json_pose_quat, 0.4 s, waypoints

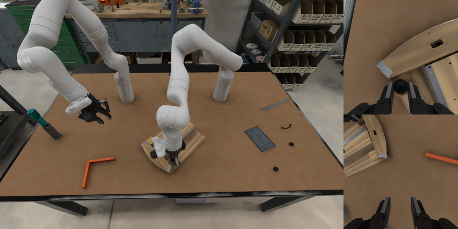R 430 -330 231, -6 30 -95, 38 -88 -30, 33. L 559 -21 80, 0 0 -100, -94 -33 0, 23. Camera 879 -33 772, -65 1 -76, 2 100 0
{"right": {"position": [0.430, -0.330, 0.231], "rotation": [0.156, -0.969, -0.193, -0.001], "gripper": 0.033}, "left": {"position": [0.559, -0.021, 0.080], "rotation": [0.001, 0.816, -0.579, -0.002], "gripper": 0.023}}

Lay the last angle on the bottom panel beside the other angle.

{"left": {"position": [0.559, -0.021, 0.082], "gripper": 0.031}}
